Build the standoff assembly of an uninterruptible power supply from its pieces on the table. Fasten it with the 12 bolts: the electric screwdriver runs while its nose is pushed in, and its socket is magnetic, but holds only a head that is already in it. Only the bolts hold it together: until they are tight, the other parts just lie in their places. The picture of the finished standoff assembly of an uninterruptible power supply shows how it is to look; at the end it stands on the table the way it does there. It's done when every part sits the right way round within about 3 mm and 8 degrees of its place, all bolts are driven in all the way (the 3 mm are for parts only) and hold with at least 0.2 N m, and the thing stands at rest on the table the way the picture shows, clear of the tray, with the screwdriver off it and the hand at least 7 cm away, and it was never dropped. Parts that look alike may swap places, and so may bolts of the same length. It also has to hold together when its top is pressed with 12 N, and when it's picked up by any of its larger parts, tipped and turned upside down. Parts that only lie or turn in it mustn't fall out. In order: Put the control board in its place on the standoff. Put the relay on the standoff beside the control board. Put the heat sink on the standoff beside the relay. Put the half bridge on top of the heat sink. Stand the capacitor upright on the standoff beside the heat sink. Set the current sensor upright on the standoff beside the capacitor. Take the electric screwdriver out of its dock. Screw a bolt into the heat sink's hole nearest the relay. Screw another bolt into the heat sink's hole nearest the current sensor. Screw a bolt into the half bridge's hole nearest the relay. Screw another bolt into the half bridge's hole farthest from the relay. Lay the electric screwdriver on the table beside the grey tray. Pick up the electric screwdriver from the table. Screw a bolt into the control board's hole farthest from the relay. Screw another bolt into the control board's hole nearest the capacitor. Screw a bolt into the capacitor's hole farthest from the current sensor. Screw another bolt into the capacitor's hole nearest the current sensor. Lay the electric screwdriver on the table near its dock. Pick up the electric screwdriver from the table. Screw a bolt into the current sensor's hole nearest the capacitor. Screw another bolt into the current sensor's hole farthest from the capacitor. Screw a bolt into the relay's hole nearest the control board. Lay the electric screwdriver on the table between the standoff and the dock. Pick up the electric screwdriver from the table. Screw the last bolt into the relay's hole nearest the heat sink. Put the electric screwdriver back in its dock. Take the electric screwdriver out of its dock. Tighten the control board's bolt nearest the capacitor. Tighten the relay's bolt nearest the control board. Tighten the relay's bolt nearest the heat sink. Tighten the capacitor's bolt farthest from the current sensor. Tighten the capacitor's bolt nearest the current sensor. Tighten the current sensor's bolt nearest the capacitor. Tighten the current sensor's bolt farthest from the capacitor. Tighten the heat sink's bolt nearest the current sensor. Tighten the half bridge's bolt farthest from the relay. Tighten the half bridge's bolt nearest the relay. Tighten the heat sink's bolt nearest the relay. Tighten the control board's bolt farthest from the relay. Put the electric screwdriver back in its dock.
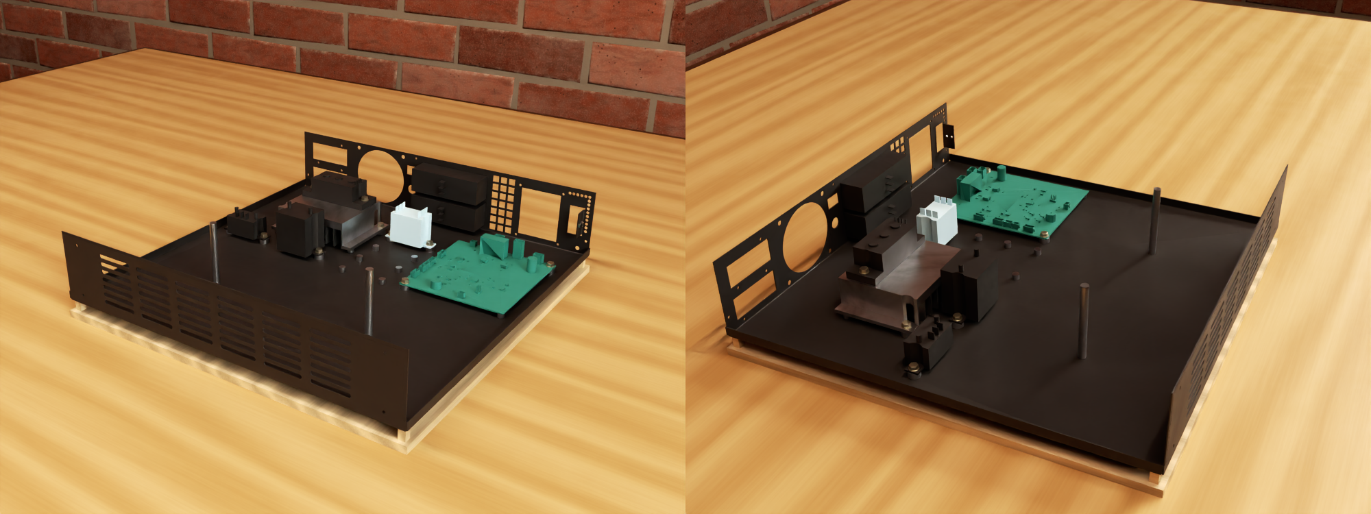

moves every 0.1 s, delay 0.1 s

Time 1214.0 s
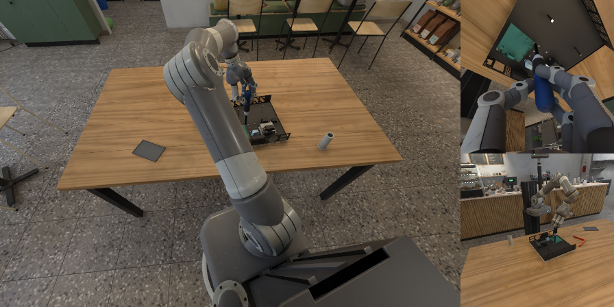C557 R519645425533593485565489576025t500485674i530505673m500533680r470509675e482560341 E478557

hold
Rt500517493m500468490r500496498
hold
hold
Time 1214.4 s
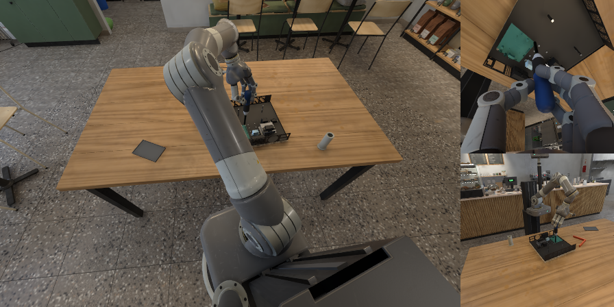C557 R519645425533593485565489576025t500484674i530505673m500533680r470509675e482560341 E478557

Rt500518492m500465488r500502502
hold
Rr500503502
Rr500501500
